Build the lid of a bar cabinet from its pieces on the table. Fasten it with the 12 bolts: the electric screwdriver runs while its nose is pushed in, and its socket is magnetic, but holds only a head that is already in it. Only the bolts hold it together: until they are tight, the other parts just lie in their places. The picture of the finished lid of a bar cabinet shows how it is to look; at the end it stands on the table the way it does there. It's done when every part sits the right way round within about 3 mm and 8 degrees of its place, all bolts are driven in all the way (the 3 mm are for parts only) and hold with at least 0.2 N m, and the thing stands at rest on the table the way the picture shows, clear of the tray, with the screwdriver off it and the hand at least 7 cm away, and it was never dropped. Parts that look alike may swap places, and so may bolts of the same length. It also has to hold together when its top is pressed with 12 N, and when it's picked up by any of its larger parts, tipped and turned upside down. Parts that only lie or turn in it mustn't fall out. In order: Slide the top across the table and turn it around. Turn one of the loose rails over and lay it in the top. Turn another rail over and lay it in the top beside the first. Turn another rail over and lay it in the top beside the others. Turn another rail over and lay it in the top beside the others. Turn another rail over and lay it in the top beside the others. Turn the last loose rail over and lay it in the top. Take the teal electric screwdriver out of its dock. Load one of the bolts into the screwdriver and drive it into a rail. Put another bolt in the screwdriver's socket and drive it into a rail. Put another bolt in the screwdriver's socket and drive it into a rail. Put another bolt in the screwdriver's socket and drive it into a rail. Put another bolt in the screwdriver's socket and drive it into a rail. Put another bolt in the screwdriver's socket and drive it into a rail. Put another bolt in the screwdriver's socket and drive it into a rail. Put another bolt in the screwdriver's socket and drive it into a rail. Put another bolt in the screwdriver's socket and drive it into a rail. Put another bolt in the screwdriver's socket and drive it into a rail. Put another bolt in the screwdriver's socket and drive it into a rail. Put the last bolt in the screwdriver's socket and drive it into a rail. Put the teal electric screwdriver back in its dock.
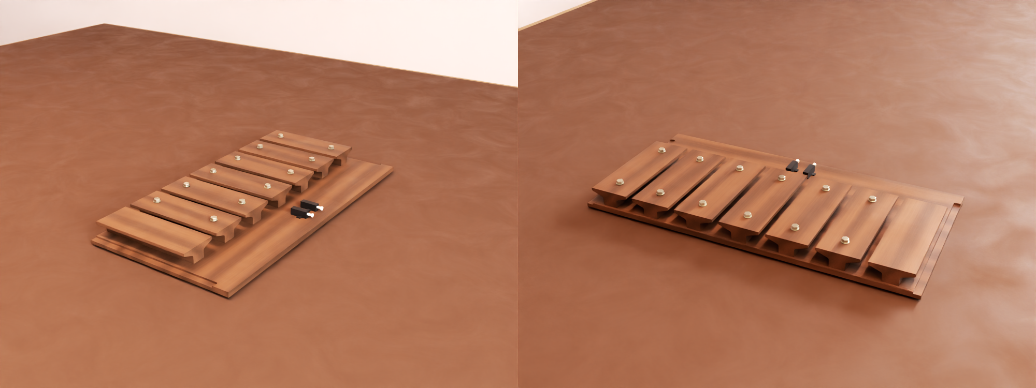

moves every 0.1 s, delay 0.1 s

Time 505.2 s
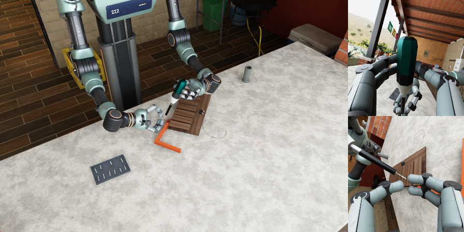C545 R484713457580542544491580440006t500488629i512511631m488511630e399673500 L506675465434463435438478575027t500523645i512479647m488479646e505674569

R466497478510507522500 L508498545501495496500
R464501475513510530500 L507503553502494495500
R466504475514514534500 L509506555502493494500
R467506476513517536500 L511509554502492493500
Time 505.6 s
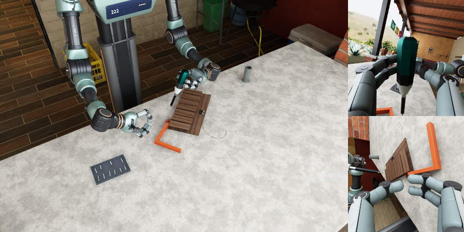C545 R471713448568559543460579455006t500488629i512511631m488511630e395671495 L509675482437469429431481570027t500523645i512479647m488479646e503678585

R469507478511519535500 L511509552502491492500
R469507479509521535500 L510509553503491492500
R470507480506523535500 L508506552503491491500
R469506479504524535500 L508505552503492491500
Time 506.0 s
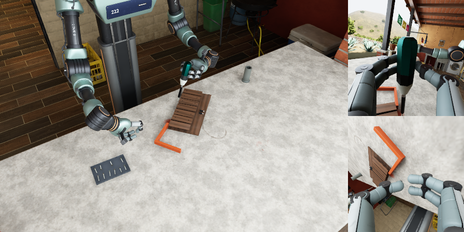C545 R456717438541583537413548487006t500488629i512511631m488511630e396666487 L515680505444481419420488558027t500523645i512479647m488479646e506675619

R468506477502526534500 L508505554503493491500
R466508477499526532500 L509507553502493492500
R464510475496526530500 L508509553502493493500
R465512475495524526500 L508512549502495494500
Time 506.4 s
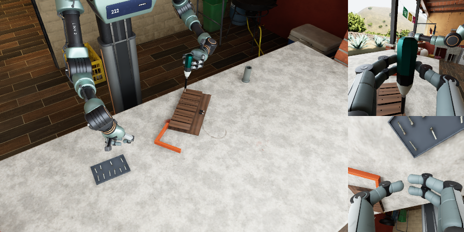C545 R441721428511595528403505523006t500488629i512511631m488511630e400663483 L519684527451491413413495549027t500523645i512479647m488479646e515659644

R471516479495518519500 L507515540502496495500
R481518486497511512500 L505515527m500521492
R489517492498505506500 L502514515500499499500
R495511497 L499510505
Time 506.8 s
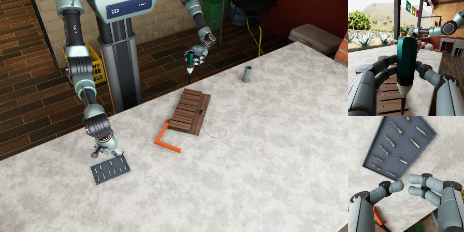C545 R432727421497597523410488541006t500488629i512511631m488511630e402660480 L521690539454495411411498546027t500523645i512479647m488479646e519650652

R498505500
hold
hold
hold
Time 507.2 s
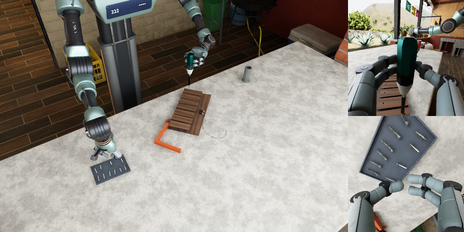C545 R432729421497597522410488541006t500488629i512511631m488511630e402660480 L521692539454495411411499546027t500523645i512479647m488479646e517652651

hold
hold
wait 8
Li500523490
hold
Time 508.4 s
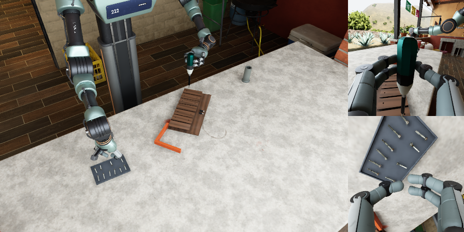C545 R432729421497597522410488541006t500488629i512511631m488511630e402660480 L521692539454495411411499546027t500523645i512479647m488479646e518652651

hold
Li500523491
hold
hold
hold
